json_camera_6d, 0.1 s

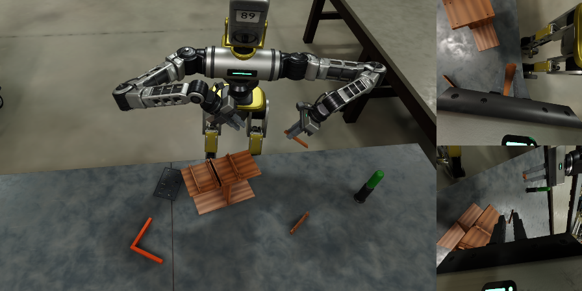R 76 -72 1067, 68 48 55, 73 -38 -57, 16. L 284 -46 1171, -56 50 66, 16 -71 68, 17. Base. Camera 1880, 3 -62 -78
{"right": {"position": [0.076, -0.072, 1.067], "rotation": [0.062, -0.791, 0.609, 0.728, -0.381, -0.569], "gripper": 0.016}, "left": {"position": [0.284, -0.046, 1.171], "rotation": [-0.811, -0.490, -0.319, 0.162, -0.713, 0.682], "gripper": 0.017}, "base": [0.000, 0.000, 0.000]}

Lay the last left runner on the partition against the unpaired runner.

{"right": {"position": [0.083, -0.068, 1.073], "rotation": [0.044, -0.780, 0.624, 0.729, -0.403, -0.554], "gripper": 0.016}, "left": {"position": [0.247, -0.056, 1.155], "rotation": [-0.656, -0.751, -0.071, 0.440, -0.457, 0.773], "gripper": 0.000}, "base": [0.000, 0.000, 0.000]}
